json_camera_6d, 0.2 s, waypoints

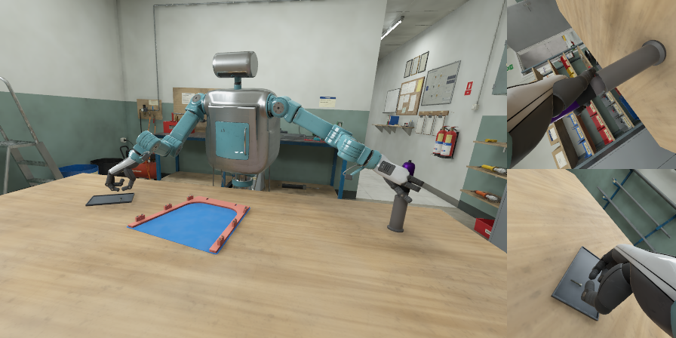R -516 89 896, -3 99 15, -96 1 -27, 0, tips 18 37 106, 19 57 108, 7 43 74. L 515 48 754, 85 32 42, -32 -33 89, 0, tips 64 -96 79, 22 -60 95, 5 -51 86. Base. Camera 353, 4 -97 -24
{"right": {"position": [-0.516, 0.089, 0.896], "rotation": [0.267, 0.156, -0.951, -0.963, 0.013, -0.269], "gripper": 0.000, "thumb": [0.018, 0.037, 0.106], "index": [0.019, 0.057, 0.108], "middle": [0.007, 0.043, 0.074]}, "left": {"position": [0.515, 0.048, 0.754], "rotation": [-0.423, 0.889, 0.176, -0.319, -0.328, 0.889], "gripper": 0.000, "thumb": [0.064, -0.096, 0.079], "index": [0.022, -0.060, 0.095], "middle": [0.005, -0.051, 0.086]}, "base": [0.000, 0.000, 0.000]}

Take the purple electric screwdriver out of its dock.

{"right": {"position": [-0.516, 0.089, 0.896], "rotation": [0.267, 0.154, -0.951, -0.963, 0.019, -0.268], "gripper": 0.000, "thumb": [0.017, 0.036, 0.106], "index": [0.018, 0.058, 0.107], "middle": [0.006, 0.043, 0.075]}, "left": {"position": [0.519, 0.050, 0.752], "rotation": [-0.445, 0.876, 0.186, -0.307, -0.345, 0.887], "gripper": 0.000, "thumb": [0.064, -0.095, 0.080], "index": [0.022, -0.055, 0.090], "middle": [0.005, -0.048, 0.080]}, "base": [0.000, 0.000, 0.000]}
